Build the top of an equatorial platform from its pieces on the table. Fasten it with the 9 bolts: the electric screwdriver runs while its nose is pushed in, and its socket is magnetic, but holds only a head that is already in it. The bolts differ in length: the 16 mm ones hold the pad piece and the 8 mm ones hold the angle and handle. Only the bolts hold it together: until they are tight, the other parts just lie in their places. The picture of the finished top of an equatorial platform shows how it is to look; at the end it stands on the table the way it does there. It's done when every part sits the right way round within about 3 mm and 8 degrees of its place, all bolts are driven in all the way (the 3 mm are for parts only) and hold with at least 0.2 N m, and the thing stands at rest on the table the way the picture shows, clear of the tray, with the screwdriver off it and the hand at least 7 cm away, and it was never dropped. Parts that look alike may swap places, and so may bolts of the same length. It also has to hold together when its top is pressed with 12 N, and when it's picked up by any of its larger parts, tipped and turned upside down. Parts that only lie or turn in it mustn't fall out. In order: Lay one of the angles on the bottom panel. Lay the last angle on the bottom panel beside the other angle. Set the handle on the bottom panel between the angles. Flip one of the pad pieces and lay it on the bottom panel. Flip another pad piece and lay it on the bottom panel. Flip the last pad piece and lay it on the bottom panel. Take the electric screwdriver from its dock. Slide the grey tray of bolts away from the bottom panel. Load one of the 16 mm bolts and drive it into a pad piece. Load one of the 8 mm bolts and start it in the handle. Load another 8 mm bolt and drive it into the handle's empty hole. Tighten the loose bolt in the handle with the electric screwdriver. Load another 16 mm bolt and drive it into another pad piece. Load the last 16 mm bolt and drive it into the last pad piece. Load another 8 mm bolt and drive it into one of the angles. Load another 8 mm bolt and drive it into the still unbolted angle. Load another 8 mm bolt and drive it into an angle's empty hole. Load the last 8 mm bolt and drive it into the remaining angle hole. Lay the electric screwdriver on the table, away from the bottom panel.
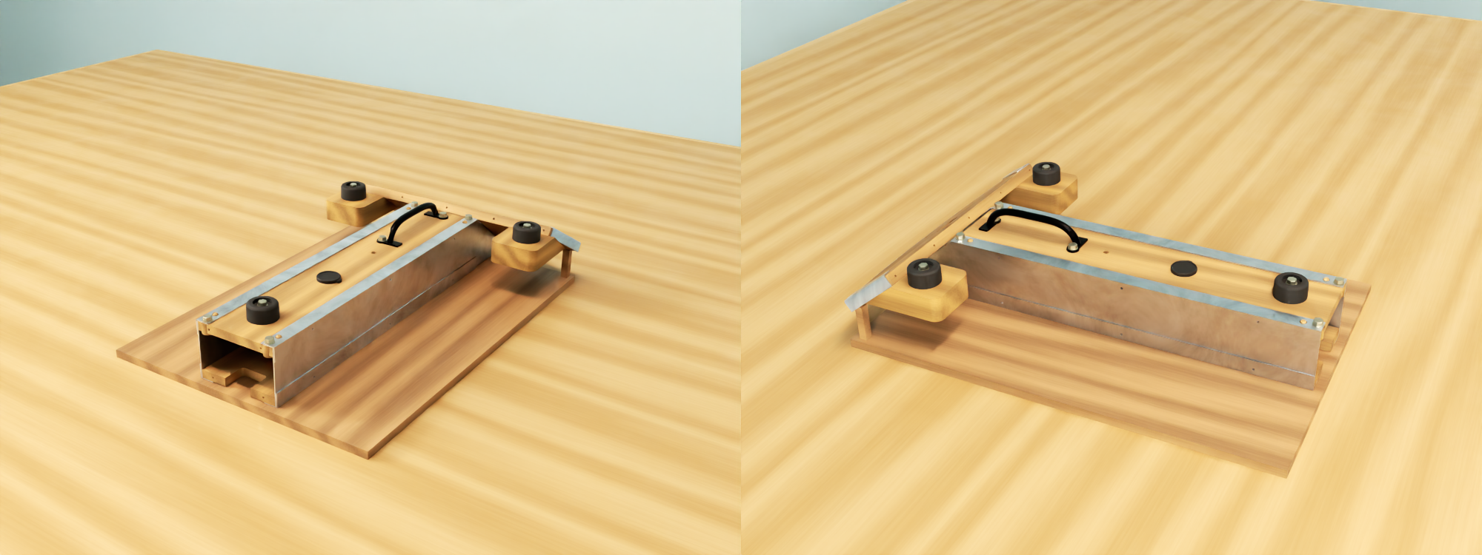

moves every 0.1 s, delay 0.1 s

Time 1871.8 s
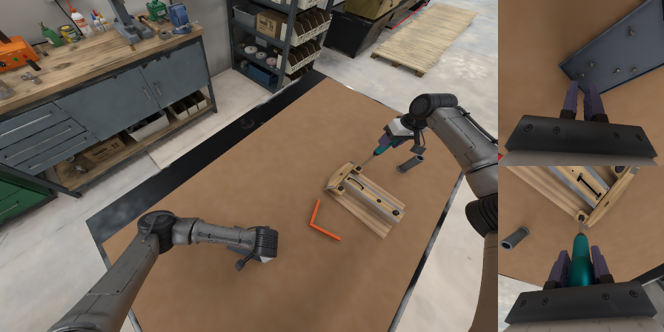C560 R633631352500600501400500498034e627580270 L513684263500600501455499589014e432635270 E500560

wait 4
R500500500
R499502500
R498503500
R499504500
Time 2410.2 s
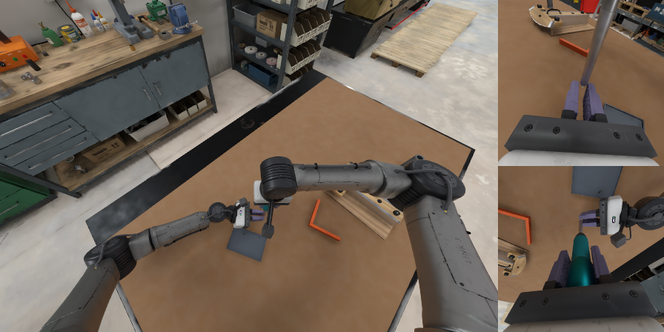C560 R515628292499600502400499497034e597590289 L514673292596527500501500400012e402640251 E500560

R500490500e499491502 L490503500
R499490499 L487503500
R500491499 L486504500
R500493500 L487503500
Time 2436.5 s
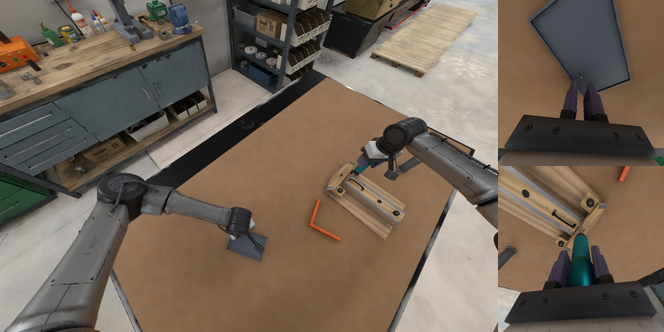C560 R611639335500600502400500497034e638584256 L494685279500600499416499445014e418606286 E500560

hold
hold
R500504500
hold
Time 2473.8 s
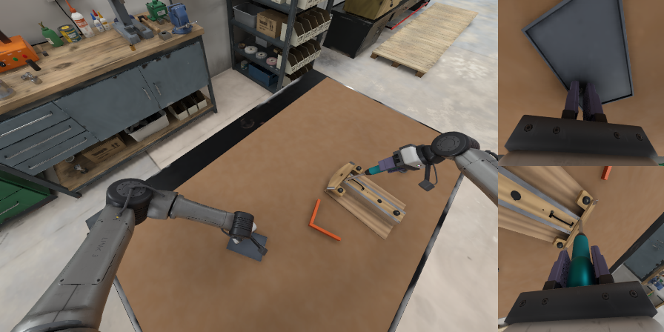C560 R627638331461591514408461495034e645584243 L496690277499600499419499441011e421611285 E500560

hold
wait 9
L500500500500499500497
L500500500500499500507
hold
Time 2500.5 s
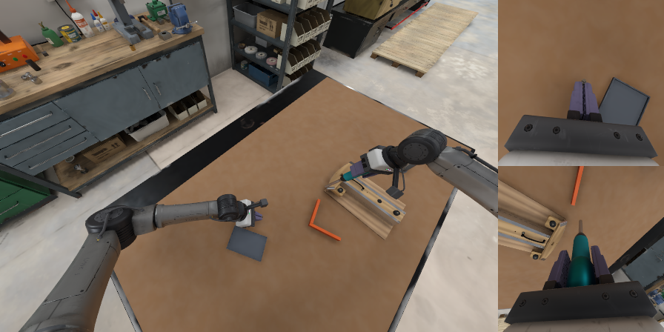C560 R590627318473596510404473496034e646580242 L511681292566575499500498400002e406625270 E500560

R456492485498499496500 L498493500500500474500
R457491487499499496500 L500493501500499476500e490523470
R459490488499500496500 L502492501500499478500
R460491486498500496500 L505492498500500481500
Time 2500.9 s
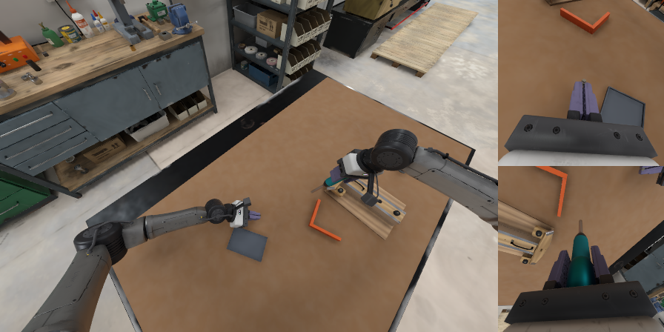C560 R570623312480598509402480496034e642581251 L510678293589545500501499400002e399630260 E500560

R460492486498500496500e482499528 L507492500501500485500
R457492487499500496500 L509493501501500490500
R455493487499500496500 L509494501500500495500
R453493485498500496500 L508496500
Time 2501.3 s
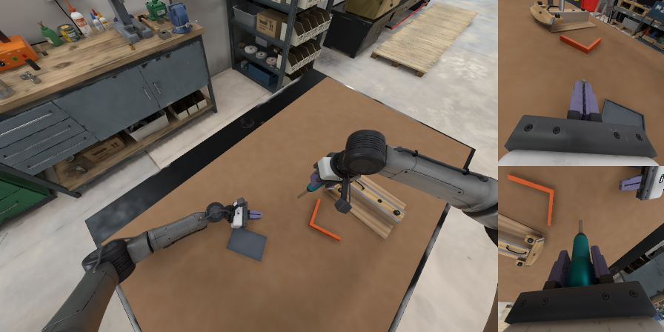C560 R552619305486599507401486497034e633581263 L513674293596527500501500400002e401641249 E500560

R453493484498500496500 L505498499
R454494484498499496500
R456495485498499496500e459496532
R459496487499500496500
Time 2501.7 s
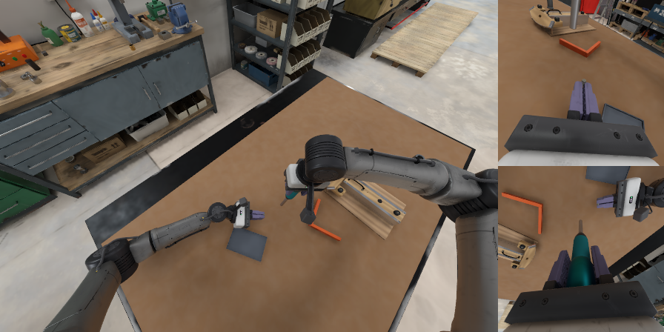C560 R531617298493600504400493497034e617582279 L515673292596527500501499400002e403642249 E500560

R464499490499500496500
R472506492499500497500
R480510493
R489512495500500499500
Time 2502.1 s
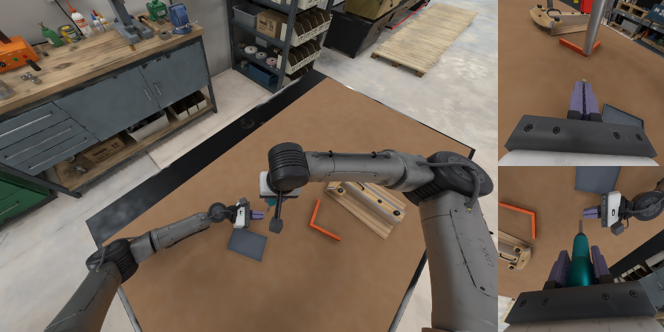C560 R517619293498600502400498497034e601582289 L515673292596527500501499400002e403642249 E500560

R496512498
R499509500
R500506500
hold
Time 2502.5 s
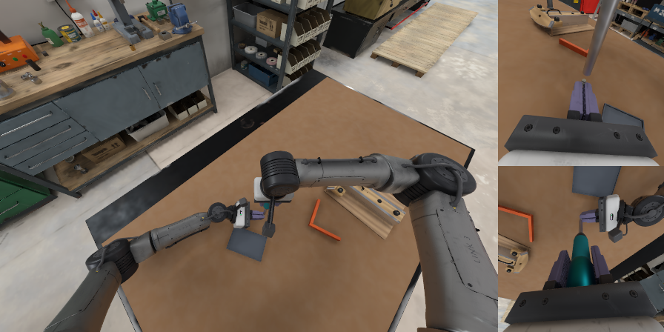C560 R515624292499600502400499497034e597585290 L515673292596527500501499400002e403642249 E500560

hold
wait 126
R500500501
R500502501
R500504501
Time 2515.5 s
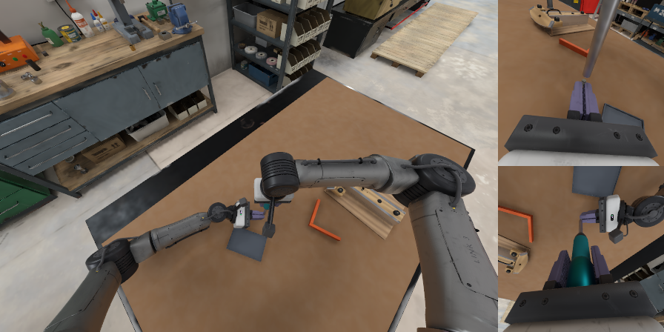C560 R515624292499600502400499497034e597585290 L515673292596527500501499400002e403642249 E500560

R500505501
R500504501
R500504500
hold
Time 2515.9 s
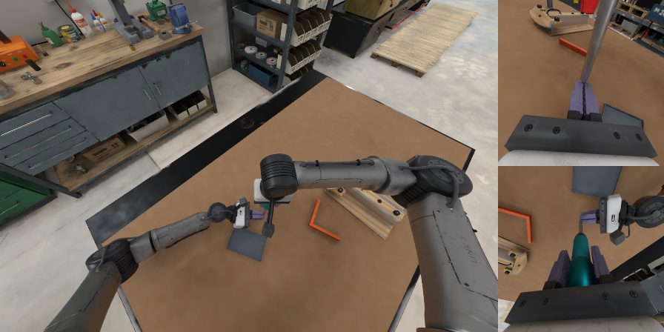C560 R515627293499600502400499497034e597587289 L515673292596527500501499400002e403642249 E500560

hold
hold
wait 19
R500499500
R500498500
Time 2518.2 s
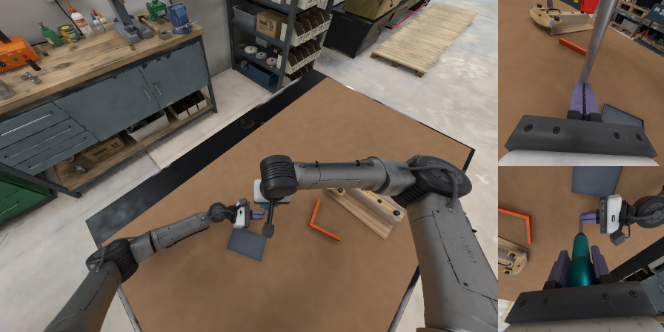C560 R515627292499600503400499497034e597587289 L515674292596527500501499400002e403642249 E500560

R500498499
L500500500
hold
R500500500
R500501500
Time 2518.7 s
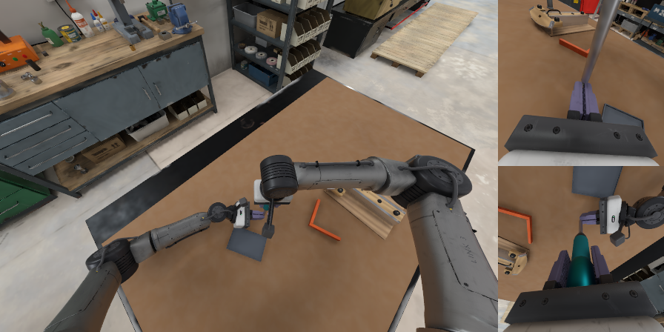C560 R515627292499600502400499497034e597587289 L515673292596527500501499400002e403642249 E500560

R500502500
R500501500499500500500
hold
hold
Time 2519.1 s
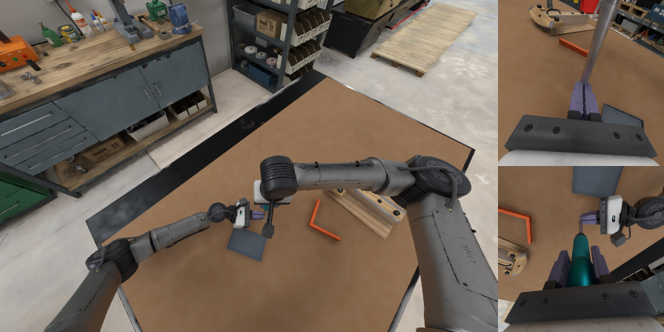C560 R515627292499600502400499497034e597587289 L515673292596527500500499400001e403642249 E500560

hold
hold
hold
hold
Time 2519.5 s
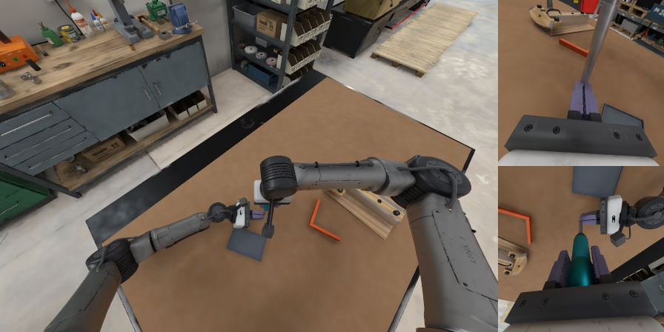C560 R515627292499600503400499497034e597587289 L515673292596527500500499400001e403642249 E500560

hold
hold
hold
hold
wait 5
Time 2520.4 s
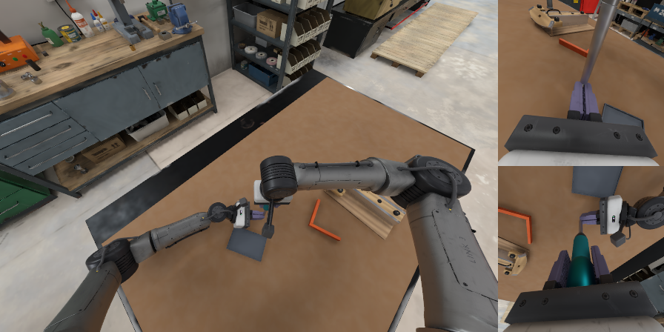C560 R515627292499600502400499497034e597587289 L515673292596527500500499400002e403642249 E500560

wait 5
R500500500
R499502499
R499504499
R500504499
R500504499
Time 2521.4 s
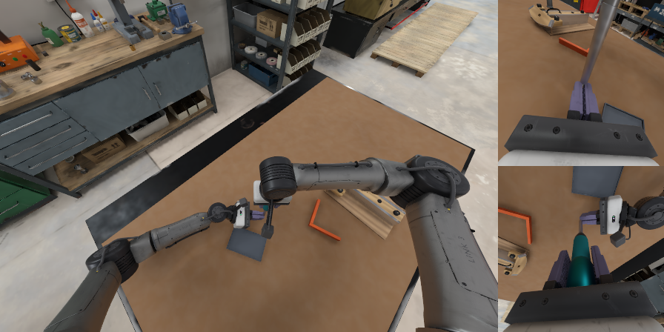C560 R515628292499600503400499497034e597588289 L515674292596527500500499400002e403642249 E500560

hold
hold
hold
hold
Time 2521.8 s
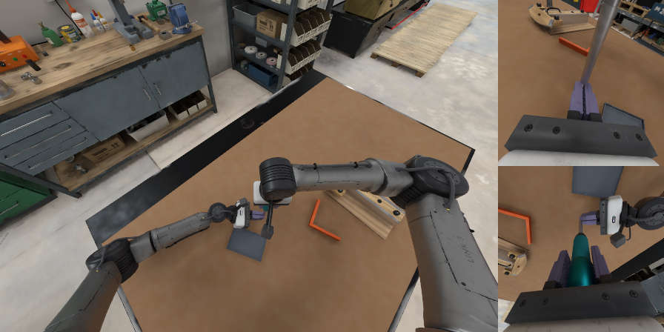C560 R515628292499600503400499497034e597588289 L515674292596527500500499400002e403642249 E500560

hold
R500500500
R500497500
R500497499
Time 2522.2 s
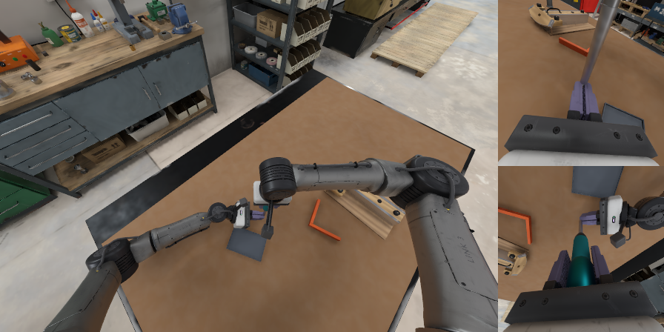C560 R515628292499600503400500497034e597588289 L515674292596527500500499400002e403642249 E500560

hold
hold
hold
hold
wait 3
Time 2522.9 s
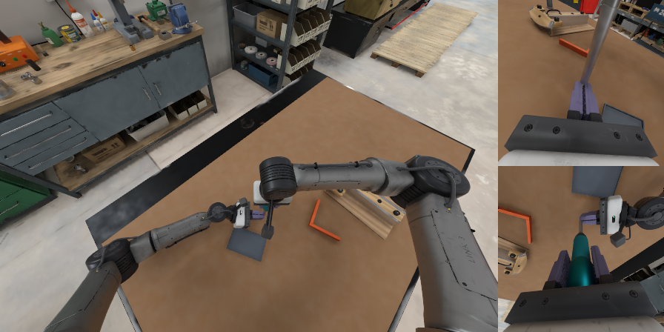C560 R515628292499600503400499497034e597587289 L515673292596527500500499400002e403642249 E500560

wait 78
R500500500
R500501500
R500503500
R500504500
R500504500
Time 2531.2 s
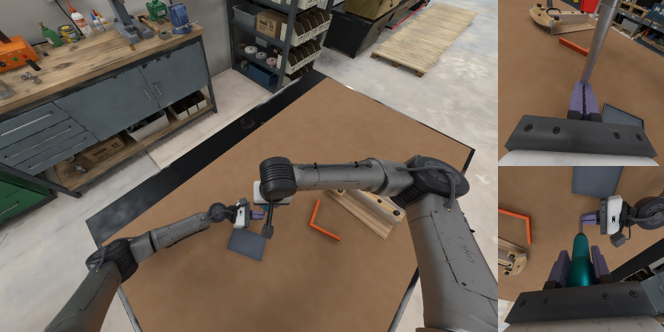C560 R515628292499600503400499497034e597588289 L515674292596527500500499400002e403642249 E500560

hold
R500503499
hold
R500502499
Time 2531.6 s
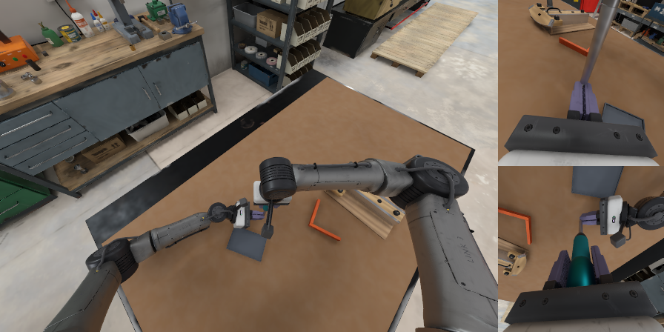C560 R515629292499600503400499497034e597588289 L515674292596527500500499400002e403642249 E500560

R500499500
R500497500
R500498500
hold
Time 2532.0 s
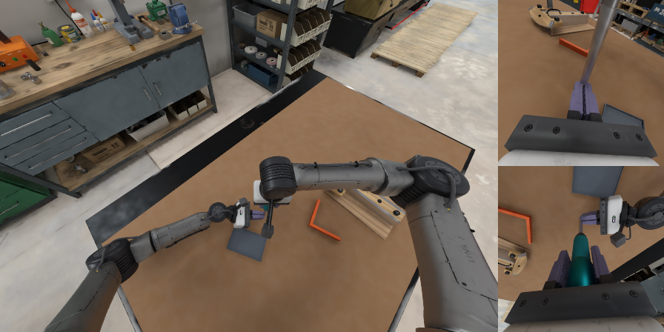C560 R515628292500600503400500497034e597588289 L515673292596527500500499400002e403642249 E500560

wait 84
L500500500500500500514
L500500500500500500510
hold
hold
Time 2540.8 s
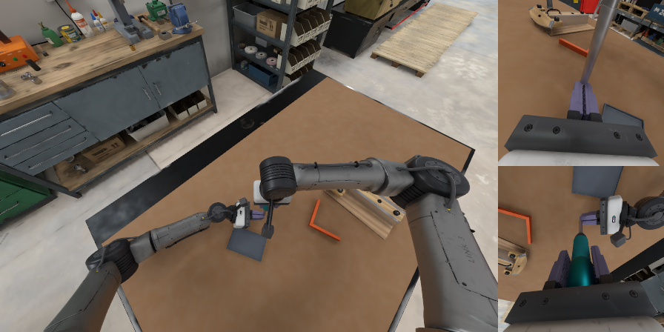C560 R515628292499600502400499497034e597588289 L515673292596527500500499400002e403642249 E500560

hold
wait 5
R500499501
R500497501 L499500501
R499493501 L496501501
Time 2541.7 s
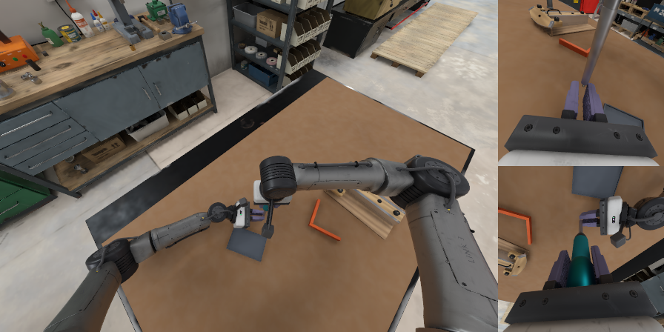C560 R515628292499600502400499497034e597588289 L515673292596527500500499400012e403642249 E500560

R499491500 L492502500
R499490500 L488503500
R499490500 L486503501
R500492500 L486503501
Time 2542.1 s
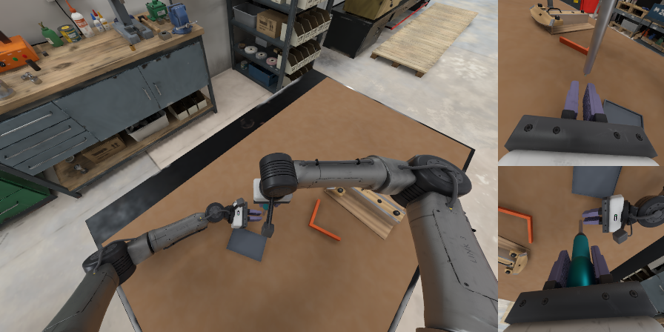C560 R515625292499600502400499497034e597586290 L511674292596527500500499400012e401642247 E500560

L489502500
R501498500 L493502500
L497501500
R500499501 L499500500
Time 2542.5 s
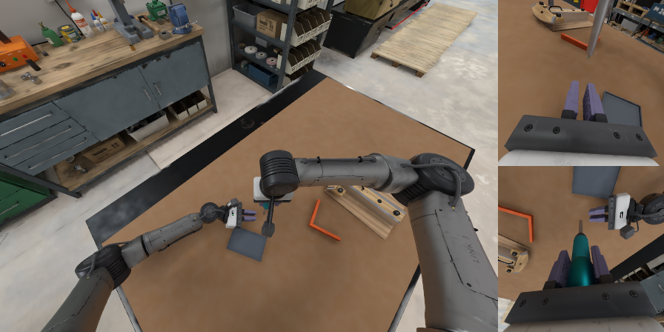C560 R515623292499600502400499497034e597585290 L506675292596527500500499400012e399642245 E500560

hold
hold
hold
hold
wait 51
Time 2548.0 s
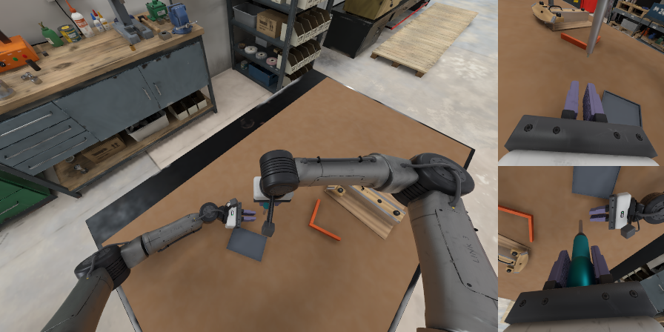C560 R515623292499600502400499497034e597585290 L506675292596527500500499400012e398642245 E500560

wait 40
R501499500
R505499500
R510499500
R518499500e518495492
R527499501
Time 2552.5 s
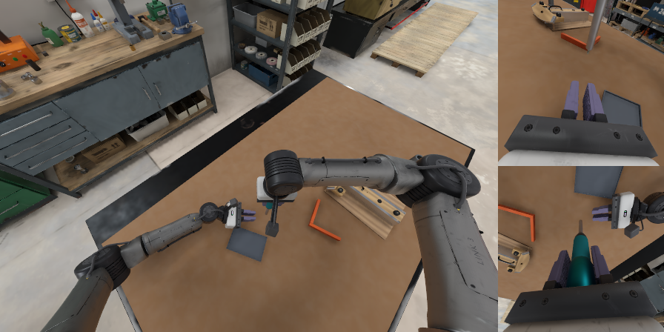C560 R518623292499600502400499497034e599585289 L506675292596527500500499400012e398642245 E500560

R536499501
R542500501
R546501502
R547501503
